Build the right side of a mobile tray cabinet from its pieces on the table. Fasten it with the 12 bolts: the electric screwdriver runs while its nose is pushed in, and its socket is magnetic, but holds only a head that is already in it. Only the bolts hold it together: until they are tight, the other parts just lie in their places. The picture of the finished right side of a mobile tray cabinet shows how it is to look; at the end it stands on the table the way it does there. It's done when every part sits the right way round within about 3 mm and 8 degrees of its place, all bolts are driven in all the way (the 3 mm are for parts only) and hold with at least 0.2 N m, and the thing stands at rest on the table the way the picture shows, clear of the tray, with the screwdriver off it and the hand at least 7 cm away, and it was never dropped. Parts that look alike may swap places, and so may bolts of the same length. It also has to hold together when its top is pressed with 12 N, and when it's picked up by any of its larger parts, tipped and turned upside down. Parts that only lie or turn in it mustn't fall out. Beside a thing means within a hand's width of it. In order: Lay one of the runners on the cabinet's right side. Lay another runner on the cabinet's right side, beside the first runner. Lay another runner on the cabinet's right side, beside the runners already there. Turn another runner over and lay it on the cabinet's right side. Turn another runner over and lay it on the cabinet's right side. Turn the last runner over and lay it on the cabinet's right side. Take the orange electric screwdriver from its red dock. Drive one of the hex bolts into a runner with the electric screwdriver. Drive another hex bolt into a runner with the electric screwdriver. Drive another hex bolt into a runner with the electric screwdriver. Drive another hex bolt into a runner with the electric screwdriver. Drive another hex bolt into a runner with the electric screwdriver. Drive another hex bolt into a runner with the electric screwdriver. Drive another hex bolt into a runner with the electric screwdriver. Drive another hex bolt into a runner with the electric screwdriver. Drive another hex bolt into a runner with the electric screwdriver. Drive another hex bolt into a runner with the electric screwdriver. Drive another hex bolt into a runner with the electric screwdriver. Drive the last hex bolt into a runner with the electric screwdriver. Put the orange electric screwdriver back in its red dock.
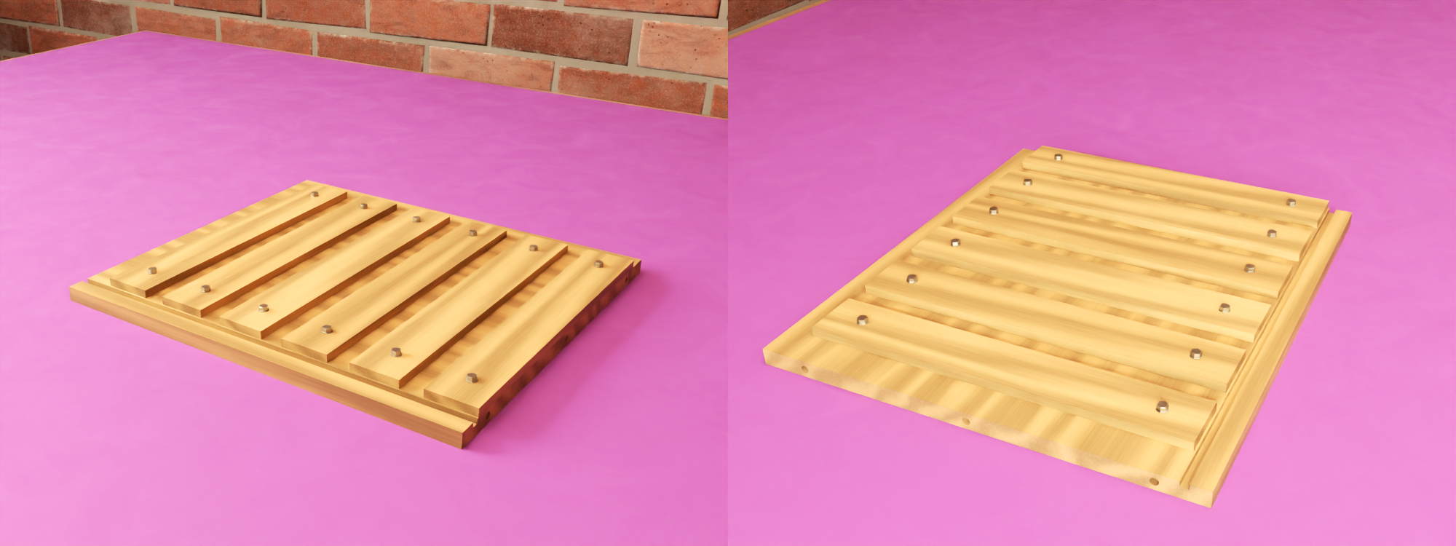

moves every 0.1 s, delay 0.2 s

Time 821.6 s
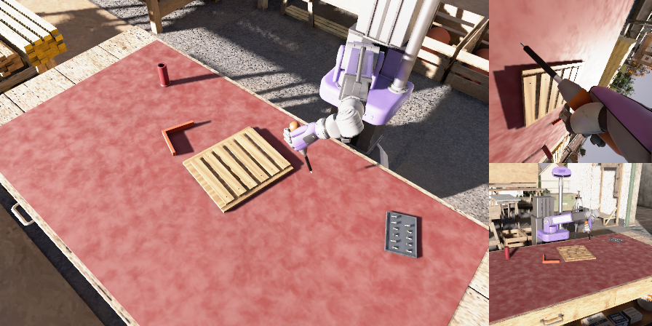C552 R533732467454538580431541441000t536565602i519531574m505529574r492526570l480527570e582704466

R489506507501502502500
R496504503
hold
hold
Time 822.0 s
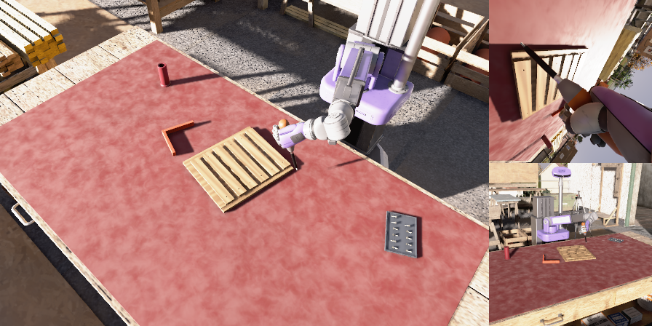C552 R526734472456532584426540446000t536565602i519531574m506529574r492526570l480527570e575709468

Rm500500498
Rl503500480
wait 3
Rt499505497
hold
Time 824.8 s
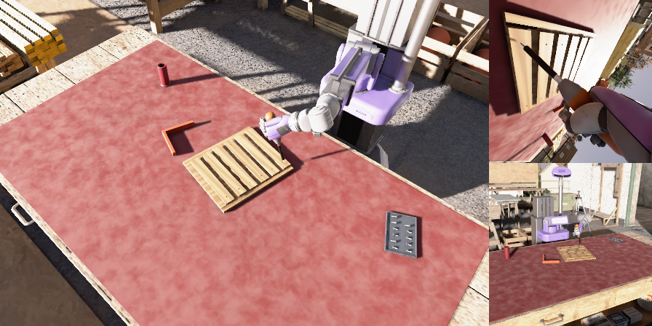C552 R516737484456532584426539446000t536565602i519531574m505529574r492526570l480527570e567712479

R499500502t497505497
hold
R500499501i501500483l503500480
hold
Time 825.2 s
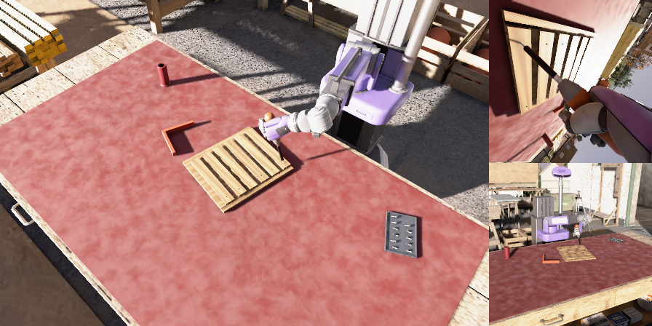C552 R516738484456532584426539446000t536565602i519531574m506529574r492526570l480527570e567713479

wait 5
Rt498505497
Rr499503483
R500499501
hold
hold
hold
Rt499505497m499500499
hold
hold
Ri502500483
hold
Rm501500498
R500499500
Ri501500483l502500480
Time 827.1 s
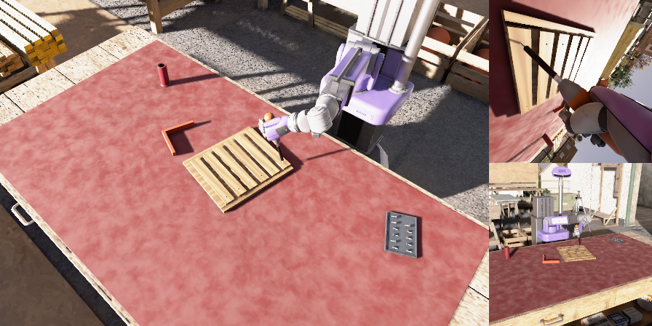C552 R516738483456532584426539446000t536565601i519531574m506529574r491526570l480527570e567713479

R499499501r500503483
hold
R498499501
hold
R498499502l503500480
hold
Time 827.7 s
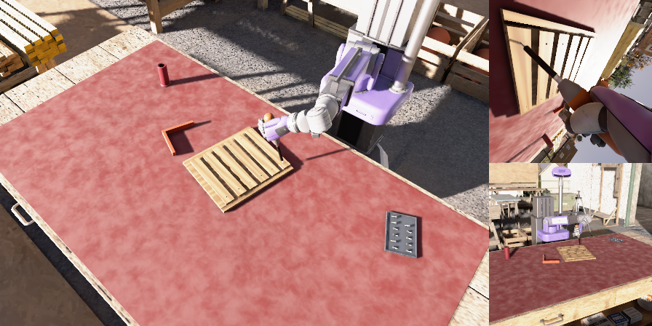C552 R515738483456532584426539446000t536565601i519531574m506529574r492526570l480527570e566713479

R502497501500500502500
R506495499501500506500i500500483
R512493497503500510500
R516492495504500513500
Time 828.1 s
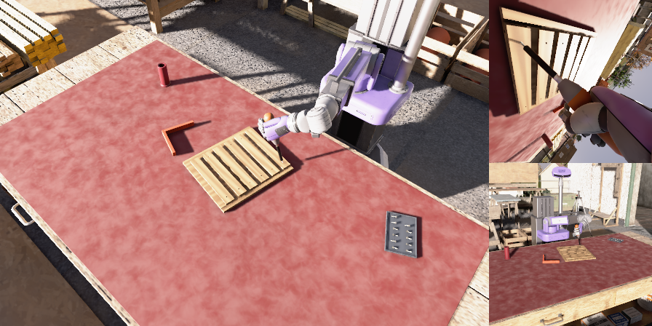C552 R516737483455530584425537446000t536565601i519531574m506529574r492526570l480527570e568713479

R519493494505501515500
R519497494505501515500
R516500495504500511500m499499498
R511500497503500508500
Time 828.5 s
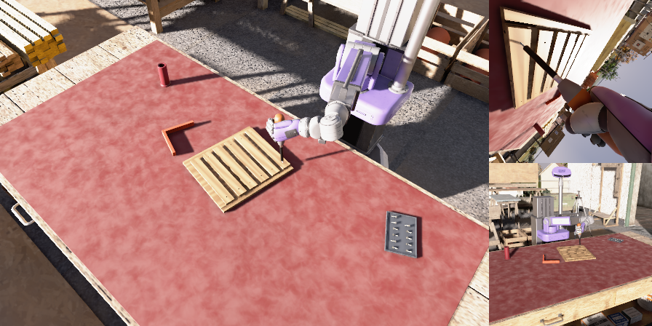C552 R523735481451516586418526448000t536565601i519531574m506529574r492526570l480527570e577720476

R506500499
R502501500t498505497
R500501500
R499500499l502500480
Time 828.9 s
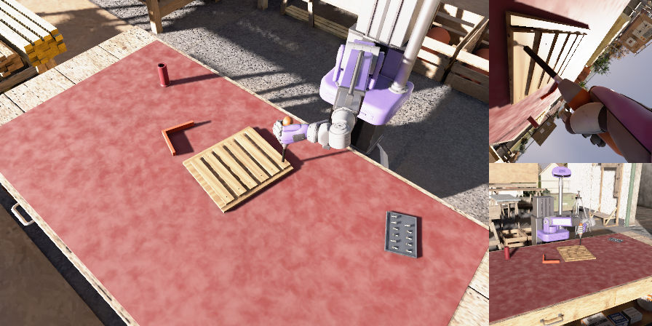C552 R526734480450510586417521449000t536565601i519531574m505528574r492526570l480527570e581723475

R499500499t497505497m501500499
Ri501500483
R500500502
R501499504
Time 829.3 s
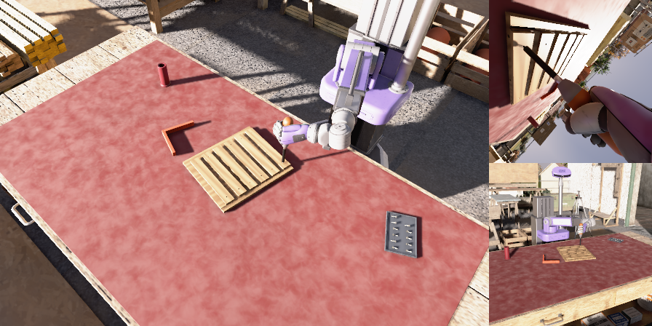C552 R526734480450510586417522449000t536565601i519531574m505528574r492526570l480527570e581723474

Rl503500480
hold
R500500500500500500500
R500499498
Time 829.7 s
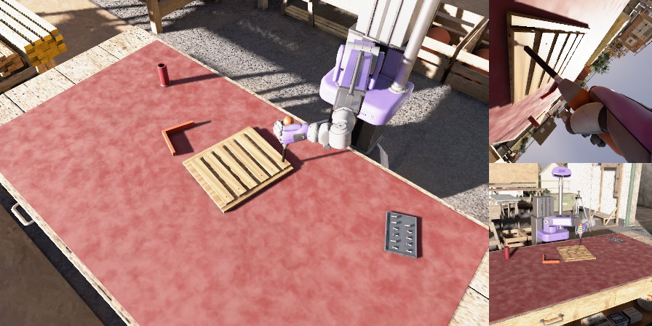C552 R526734480450510586417521449000t535565601i519531574m506529574r492526570l480527570e581723475

Ri502500483
Rt498506497
R499500501m500501498
R497499501
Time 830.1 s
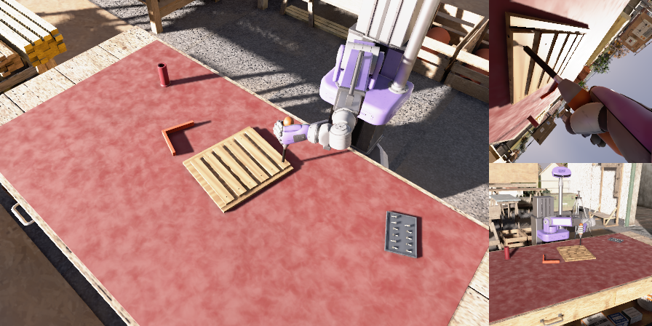C552 R526734480450510586417521449000t536565601i519531574m506529574r492526570l480527570e581723474

R497499502t498506497
R498499502
R500499502
R501500501t498506496
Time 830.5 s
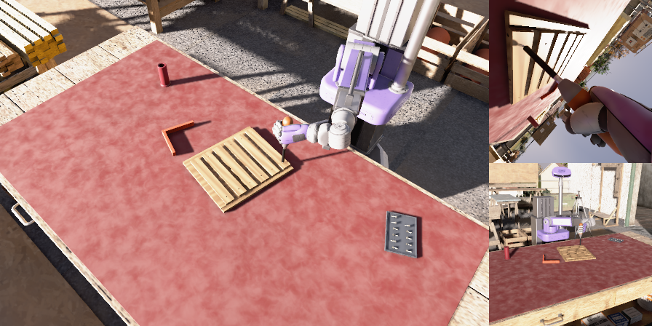C552 R526734480450510586417522449000t536565602i519531574m506529574r492526570l480527570e581723475

Rm500500499
hold
hold
Ri501500483l503500480
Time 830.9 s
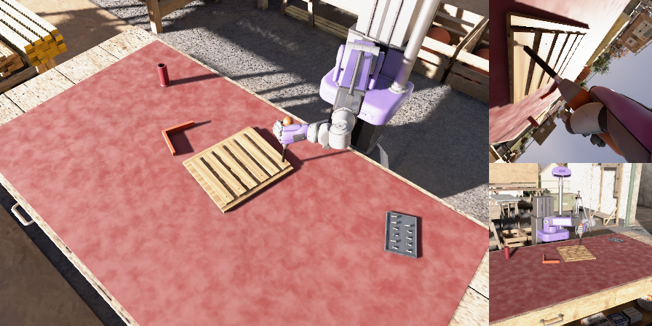C552 R526734480450510586417521449000t536565602i519531574m506529574r492526570l480527570e581723475

hold
Rm500499498
hold
Rt499506497
hold
R500501501
R500502501t498506496
R499502501
hold
R499501501
R499502501
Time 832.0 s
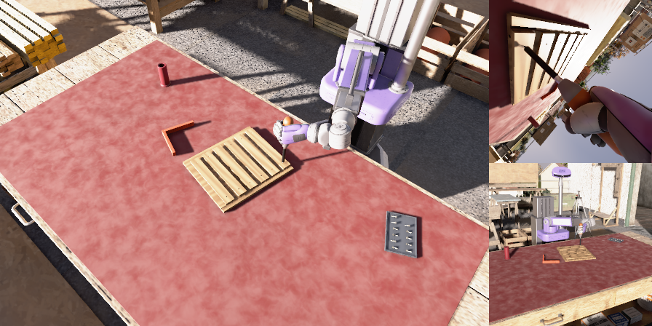C552 R526735480450510586417521449000t537565602i519531574m506529574r492526570l480527570e581723475

Rm499500499
R500501501
Ri500501484
hold
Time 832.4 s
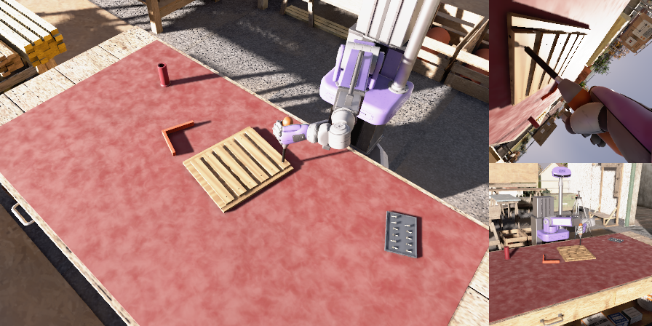C552 R526735480450511586417521449000t537565602i519531574m505529574r492526570l480527570e581723475

R499501501
Rm501500499
Rt498506497
Ri501500484
